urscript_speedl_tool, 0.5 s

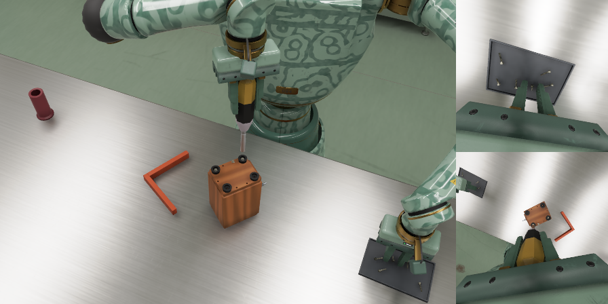R 35 609 610, 3 99 -13, -97 -1 -24, 33. L 369 917 444, 0 100 0, -92 0 38, 20. Base. Camera 933, 0 78 63, 100 0 0

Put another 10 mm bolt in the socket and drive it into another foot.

speedl(in_tool([0.000, 0.000, 0.000, 0.00, 0.00, 0.00]), a=5) # right
rq_move(255) # right
speedl(in_tool([-0.002, 0.001, -0.018, 0.00, 0.00, -0.11]), a=5) # left
rq_move(230) # left
set_base([0.000, 0.000, 0.000])
